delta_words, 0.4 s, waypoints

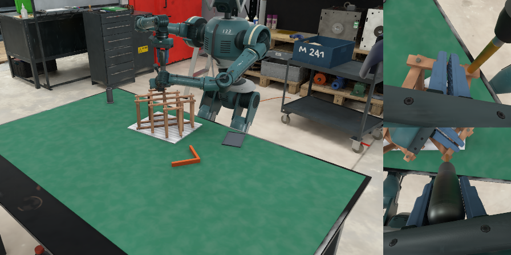R -153 488 1806, 0 100 0, -93 0 36, 34. L -187 635 1792, -24 52 82, 96 1 28, 4. Base. Camera 821, 0 44 90, 100 -1 0

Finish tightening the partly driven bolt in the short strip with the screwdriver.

R up 16 near 1 tipaway 0 close 34 L down 6 near 1 tipnear 1 tipright 1 open 3 B500500500
